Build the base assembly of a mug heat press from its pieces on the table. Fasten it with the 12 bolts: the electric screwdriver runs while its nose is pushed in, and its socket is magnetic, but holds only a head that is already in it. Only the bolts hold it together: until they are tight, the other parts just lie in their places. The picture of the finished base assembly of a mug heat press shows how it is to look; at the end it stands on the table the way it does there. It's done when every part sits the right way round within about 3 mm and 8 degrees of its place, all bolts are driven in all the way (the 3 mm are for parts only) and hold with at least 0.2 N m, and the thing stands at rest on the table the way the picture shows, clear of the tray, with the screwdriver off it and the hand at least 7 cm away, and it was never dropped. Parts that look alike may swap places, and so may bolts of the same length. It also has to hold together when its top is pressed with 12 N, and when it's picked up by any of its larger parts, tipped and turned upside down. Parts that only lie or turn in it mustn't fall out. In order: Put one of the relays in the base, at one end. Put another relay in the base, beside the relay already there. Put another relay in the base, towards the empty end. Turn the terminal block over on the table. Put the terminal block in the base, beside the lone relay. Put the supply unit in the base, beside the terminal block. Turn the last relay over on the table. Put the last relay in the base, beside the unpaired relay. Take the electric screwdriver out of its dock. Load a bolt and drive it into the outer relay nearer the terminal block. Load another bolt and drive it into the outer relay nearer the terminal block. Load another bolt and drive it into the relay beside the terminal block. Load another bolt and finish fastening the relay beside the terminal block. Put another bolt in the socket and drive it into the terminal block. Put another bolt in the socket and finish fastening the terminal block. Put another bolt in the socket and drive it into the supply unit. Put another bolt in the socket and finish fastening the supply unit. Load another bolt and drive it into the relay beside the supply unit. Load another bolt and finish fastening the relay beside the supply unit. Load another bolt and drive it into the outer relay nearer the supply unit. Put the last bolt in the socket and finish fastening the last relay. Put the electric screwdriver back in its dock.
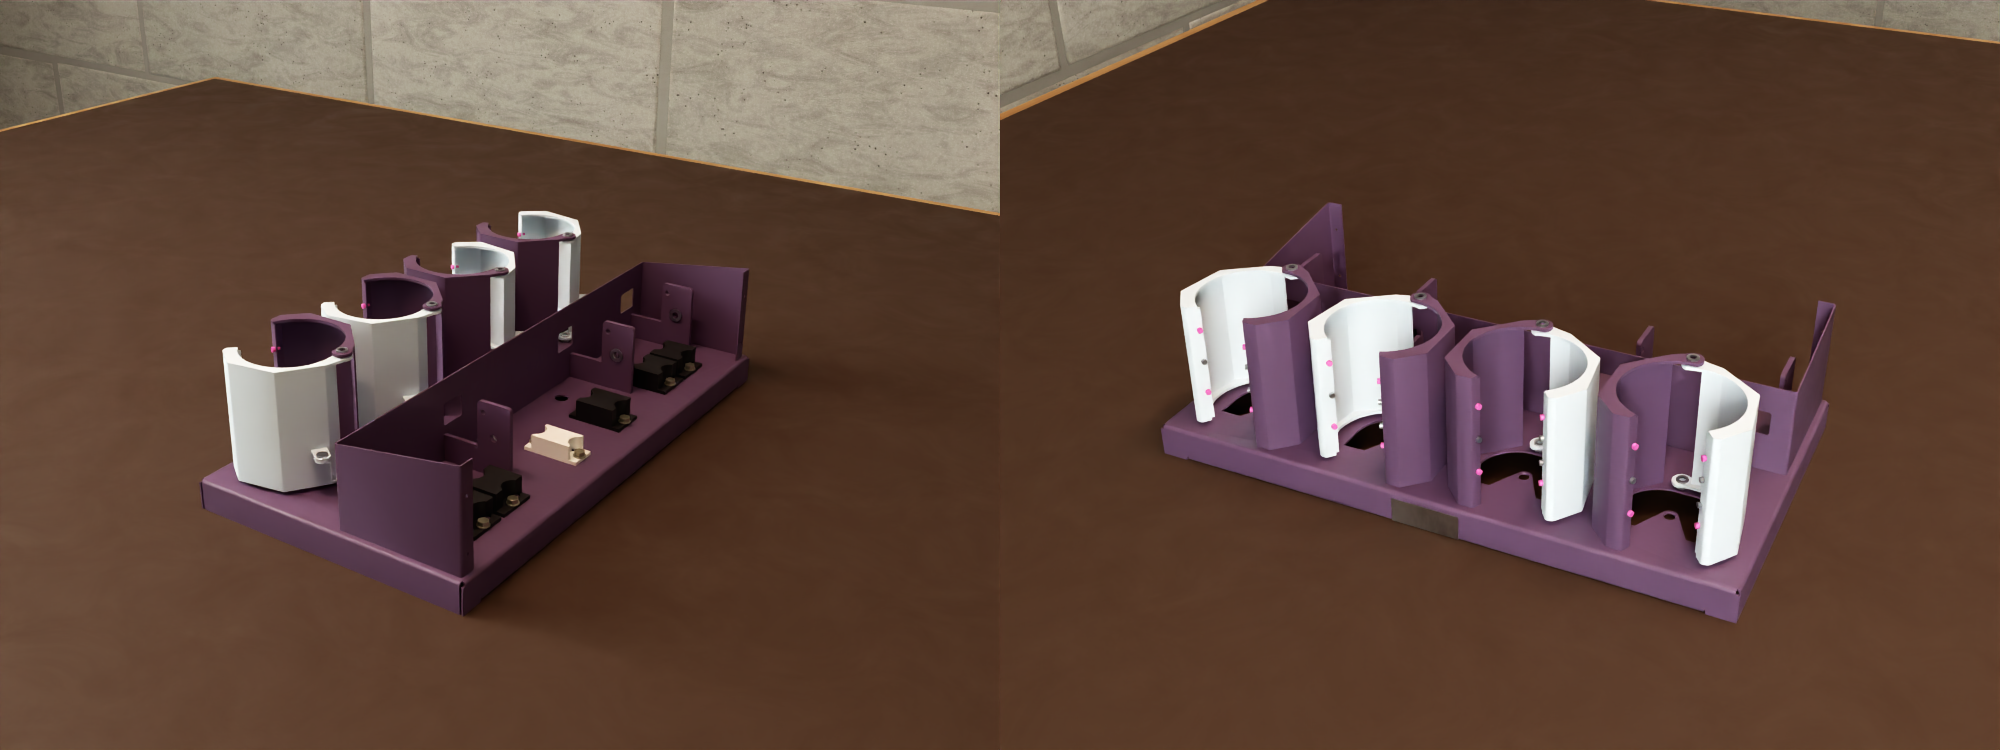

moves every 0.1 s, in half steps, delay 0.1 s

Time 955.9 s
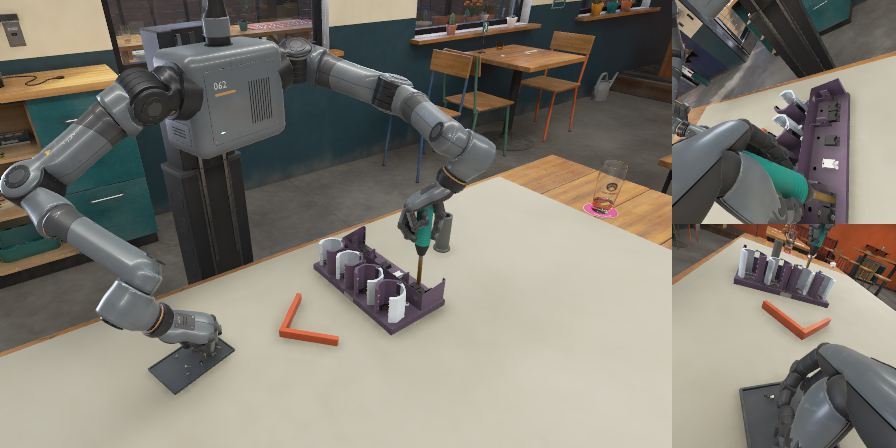C531 R425678425493596527598502517000t518539607i524550609m506544568r487542560e343601460 L548639470509599489597489480028t517475623i526429624m506431624r486457556e535579548

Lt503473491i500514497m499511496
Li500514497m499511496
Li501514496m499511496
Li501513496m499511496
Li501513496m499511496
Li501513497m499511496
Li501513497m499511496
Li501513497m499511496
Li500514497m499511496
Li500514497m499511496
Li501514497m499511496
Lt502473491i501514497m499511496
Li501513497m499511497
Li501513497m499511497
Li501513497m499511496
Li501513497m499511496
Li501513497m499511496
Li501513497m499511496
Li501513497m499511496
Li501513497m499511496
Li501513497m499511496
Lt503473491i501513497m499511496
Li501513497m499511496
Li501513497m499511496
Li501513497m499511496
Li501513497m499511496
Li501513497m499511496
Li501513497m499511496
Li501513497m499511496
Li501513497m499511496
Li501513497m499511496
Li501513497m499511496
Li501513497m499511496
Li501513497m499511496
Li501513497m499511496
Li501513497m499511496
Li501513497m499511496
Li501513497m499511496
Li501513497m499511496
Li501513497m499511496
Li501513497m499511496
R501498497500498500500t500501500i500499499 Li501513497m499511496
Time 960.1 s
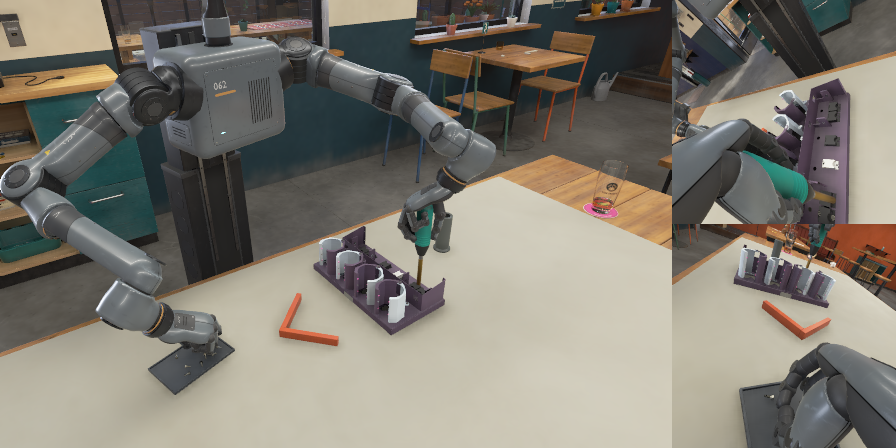C531 R425678425493596527598502517000t518539607i524550609m506544568r487542560e343601460 L548639470509599489597489480028t517475623i526429625m506431624r486457556e535579548

R503494490498494501500t500498500i500504499m500500503r500499503 Li501513497m499511496
R507490478498488501500t500494501i501509500m500500506r500499505 Li501513497m499511496
R512490466497480503500t500493501i501510500m500500506r500499505 Li501513497m499511496
R513492457497476503500m500500505r500500504 Li501513497m499511496
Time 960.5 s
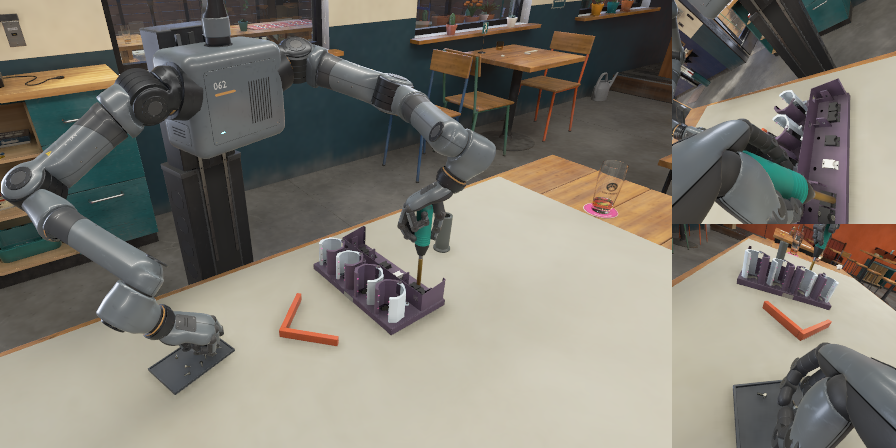C531 R426676422491596526597503524000t518536607i525556608m506544572r487541564e345601457 L548639470509599489597489480028t517475623i526429625m506431624r486457556e535579548

R514494455497476503500t500497500m500500502r500500502 Li501513497m499511496
R512498462497480503500 Li501513497m499511496
R508500474497486503500 Li501513497m499511496
R504502486498490501500 Li501513497m499511496
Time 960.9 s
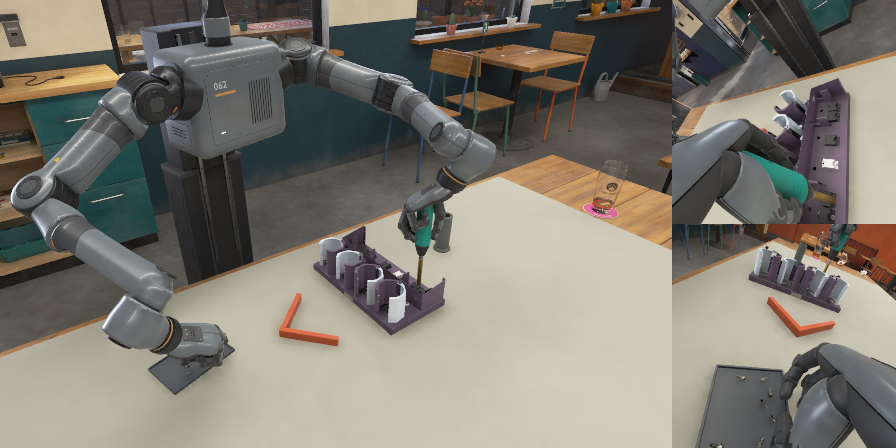C531 R429676413484596521592506539004t517532608i525561609m506544575r487541567e354602449 L548639470509599489597489480028t517475623i526429625m506431624r486457556e535579548

Li501513497m499511496
Li501513497m499511496
R500498500 Li501513497m499511496
Li501513497m499511496
Li501513497m499511496
